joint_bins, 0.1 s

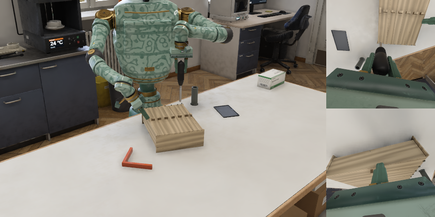R joints 66 17 -71 52 114 -80 -49, 568 -75 100, -4 51 -86, -100 -9 0, 0. L joints 83 33 -74 108 129 -128 115, 435 125 285, 0 0 -100, -8 -100 0, 35. Torso joints 368. Base. Camera 2092 -255 834, -90 16 -41, 17 99 0

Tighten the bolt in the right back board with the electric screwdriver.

128 128 128 128 128 128 128 1 128 129 128 129 128 128 128 1 128 128 128 128
